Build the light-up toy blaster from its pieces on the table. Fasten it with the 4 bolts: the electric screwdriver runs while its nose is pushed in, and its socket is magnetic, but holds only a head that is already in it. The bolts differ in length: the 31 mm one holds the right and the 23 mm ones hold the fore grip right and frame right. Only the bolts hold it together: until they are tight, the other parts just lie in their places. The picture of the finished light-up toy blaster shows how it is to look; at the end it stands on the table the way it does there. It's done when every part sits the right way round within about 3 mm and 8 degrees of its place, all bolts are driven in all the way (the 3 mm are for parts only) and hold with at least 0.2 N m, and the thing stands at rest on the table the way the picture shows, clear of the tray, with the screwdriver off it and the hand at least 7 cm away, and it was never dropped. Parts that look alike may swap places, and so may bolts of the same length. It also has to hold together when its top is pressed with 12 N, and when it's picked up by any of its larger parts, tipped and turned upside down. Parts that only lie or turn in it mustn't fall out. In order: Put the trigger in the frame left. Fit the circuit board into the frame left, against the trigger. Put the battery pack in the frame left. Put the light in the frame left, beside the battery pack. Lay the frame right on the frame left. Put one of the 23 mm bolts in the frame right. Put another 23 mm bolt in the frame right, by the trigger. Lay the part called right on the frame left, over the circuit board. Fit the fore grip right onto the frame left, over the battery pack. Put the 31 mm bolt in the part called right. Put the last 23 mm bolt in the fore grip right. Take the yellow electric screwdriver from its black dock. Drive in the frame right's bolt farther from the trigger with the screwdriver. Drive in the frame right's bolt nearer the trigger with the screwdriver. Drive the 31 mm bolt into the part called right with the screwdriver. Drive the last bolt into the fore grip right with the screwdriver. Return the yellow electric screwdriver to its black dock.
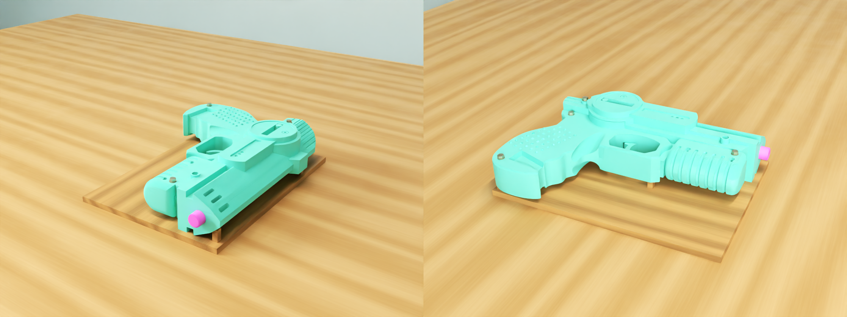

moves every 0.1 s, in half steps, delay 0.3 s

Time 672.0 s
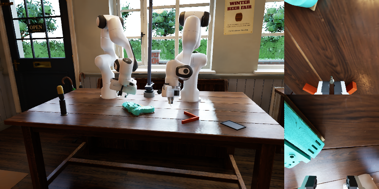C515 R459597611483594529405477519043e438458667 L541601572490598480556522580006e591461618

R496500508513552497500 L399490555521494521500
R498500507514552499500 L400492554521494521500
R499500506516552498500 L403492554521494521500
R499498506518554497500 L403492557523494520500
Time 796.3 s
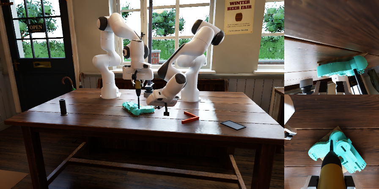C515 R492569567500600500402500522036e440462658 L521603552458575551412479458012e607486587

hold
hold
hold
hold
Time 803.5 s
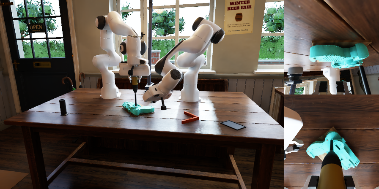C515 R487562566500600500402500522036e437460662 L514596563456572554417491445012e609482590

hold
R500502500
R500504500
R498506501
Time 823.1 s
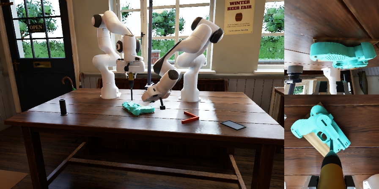C515 R478560598500600500402500522037e422454690 L512597570460571557417498445012e605481591

R494500522 L476504571510502487500e477500500
R496500508 L483502553508502491500
L491502534
R500498500 L496500518503500498500
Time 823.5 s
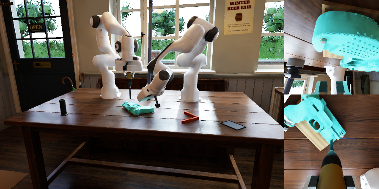C515 R475560608500600500402500522037e418454697 L506598587467570564417510446012e599480592

hold
R500498500498500501500 L499500498500500500500
L500500497
hold
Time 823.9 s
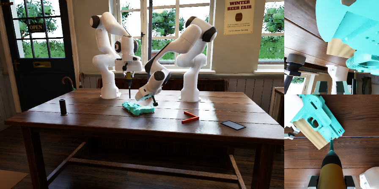C515 R474560609500600500402500522037e417454698 L504598595471569567417516447012e597480591

hold
hold
hold
hold
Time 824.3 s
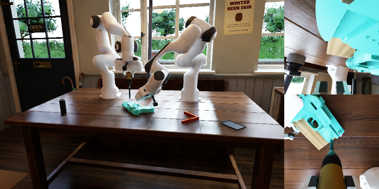C515 R474560609500600499402500522037e417454698 L504598595471569567417516447012e597480591

hold
hold
hold
hold
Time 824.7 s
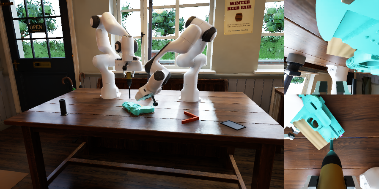C515 R474560609500600499402500522037e417454698 L504598595471569567417516447012e597480591

hold
hold
hold
hold
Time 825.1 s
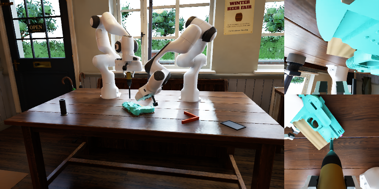C515 R474560609500600499402500522037e417454698 L504598595471569567417516447012e597480591

hold
hold
hold
hold
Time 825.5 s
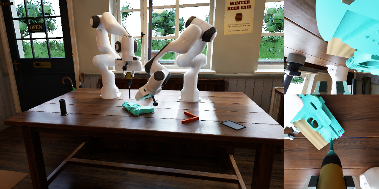C515 R474560609500600500402500522037e417454698 L504598595471569567417516447012e597480591

hold
hold
hold
hold
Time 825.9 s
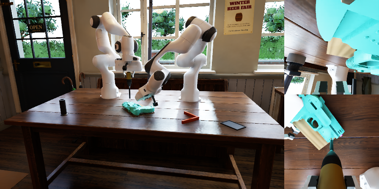C515 R474560609500600500402500522037e417454698 L504598595471569567417516447012e597480591

hold
hold
hold
hold
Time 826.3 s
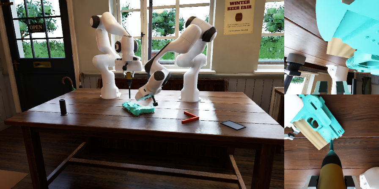C515 R474560609500600500402500522037e417454698 L504598595471569567417516447012e597480591

hold
R500502500
R500506500
R500510500
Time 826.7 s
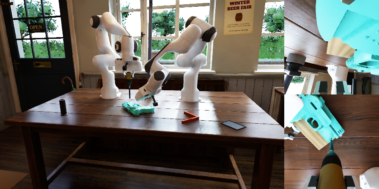C515 R474560609500600500402500522037e417454698 L504598595471569567417516447012e597480591

R500512497
R500510497
R502508499
hold
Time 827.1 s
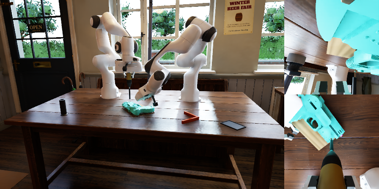C515 R474562609500600500402500522037e418454697 L504598595471569567417516447012e597480591

hold
hold
hold
hold
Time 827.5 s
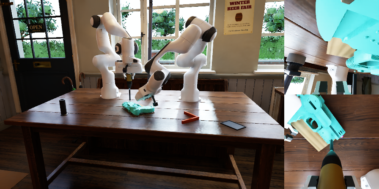C515 R475564608499600500403500522037e419454696 L504598595471569567417516447012e597480591

hold
hold
hold
R500500500
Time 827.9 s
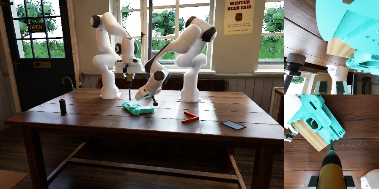C515 R475564608500600500402500522037e419454696 L504598595471569567417516447012e597480591

R500502500
R500504500
R499504498
R499506498
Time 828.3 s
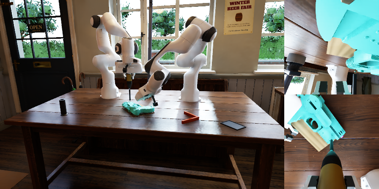C515 R475564608500600499402500522037e419454696 L504598595471569567417516447012e597480591

R500506500
R501506502
R498508501
R500506500
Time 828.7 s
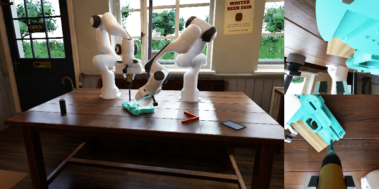C515 R475565608500600499402500522037e419454695 L504598595471569567417516447012e597480591

hold
hold
hold
hold
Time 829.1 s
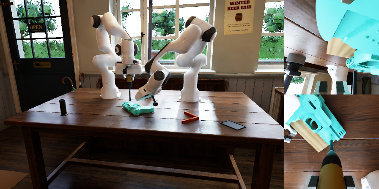C515 R475566608500600500403500522037e420454694 L504598595471569567417516447012e597480591

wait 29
R498504501
R498506501
R498508501
R500508500500500500500
R500508500
hold
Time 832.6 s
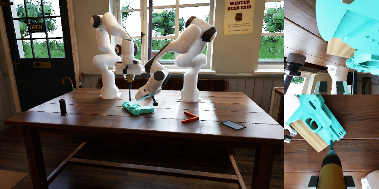C515 R475566608500600500402500522037e420454694 L504598595471569567417516447012e597480591

R498508501
R498508501
R498508501
R498508501
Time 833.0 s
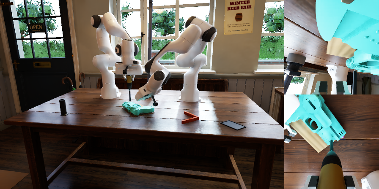C515 R475567608500600500402500522037e420454694 L504598595471569567417516447012e597480591

hold
R500508500
hold
R498508501
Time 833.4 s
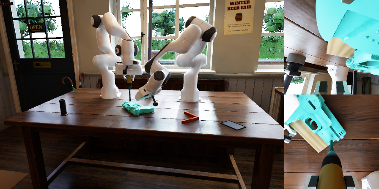C515 R475567608500600500402500522037e420454693 L504598595471569567417516447012e597480591

R498508501
hold
R498508501
R498510501
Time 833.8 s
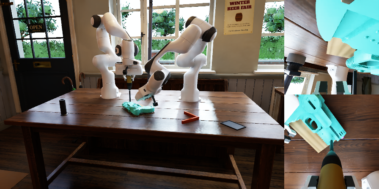C515 R475567608500600500403500522037e420454693 L504598595471569567417516447012e597480591

hold
hold
hold
hold
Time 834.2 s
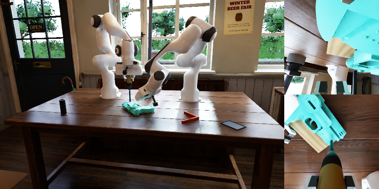C515 R475567608500600500403500522037e420454693 L504598595471569567417516447012e597480591

hold
hold
R498510501
hold
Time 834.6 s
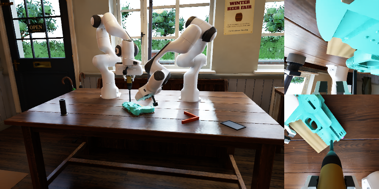C515 R475567608500600500403500522037e420454693 L504598595471569567417516447012e597480591

hold
hold
hold
hold
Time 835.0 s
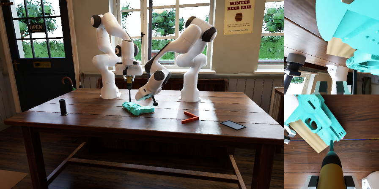C515 R475568608500600500403500522037e420454693 L504598595471569567417516447012e597480591

hold
R498510501
hold
hold
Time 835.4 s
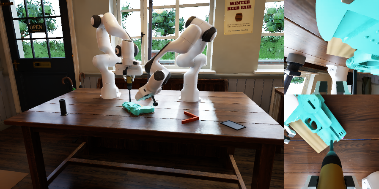C515 R475568608500600500403500522037e421454693 L504598595471569567417516447012e597480591

hold
hold
R498510501
hold
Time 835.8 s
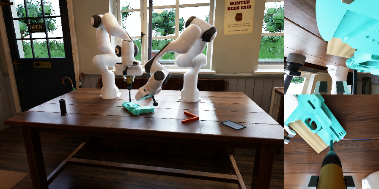C515 R475568608500600500403500522037e421454693 L504598595471569567417516447012e597480591

hold
hold
hold
R498510501
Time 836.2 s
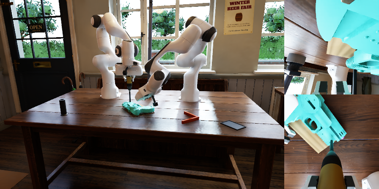C515 R475568608500600500403500522037e421454692 L504598595471569567417516447012e597480591

hold
hold
hold
hold
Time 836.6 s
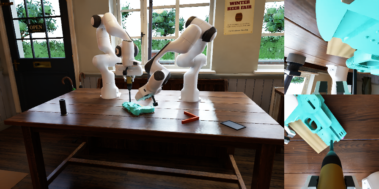C515 R475568608500600500402500522036e421454692 L504598595471569567417516447012e597480591

hold
hold
hold
hold
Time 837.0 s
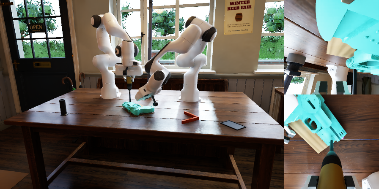C515 R475568608500600500402500522037e421454692 L504598595471569567417516447012e597480591

hold
hold
hold
hold
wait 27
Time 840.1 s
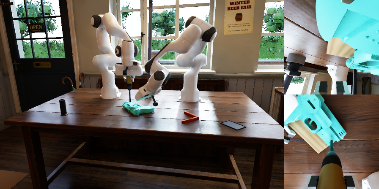C515 R475568608500600500403500522037e421454692 L504598595471569567417516447012e597480591

hold
hold
hold
hold
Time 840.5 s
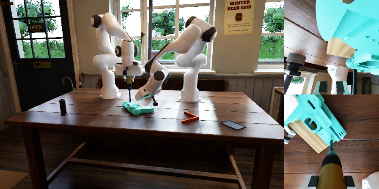C515 R475568608500600500403500522037e421454692 L504598595471569567417516447012e597480591

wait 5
R500506503 L502496499500500500511
R500502503 L506482491
R498498501 L509464478500500500533
R498492501 L512442466
R498486501 L515428461500500500520
R497482500 L518420458
R492478496 L518426461e518470539
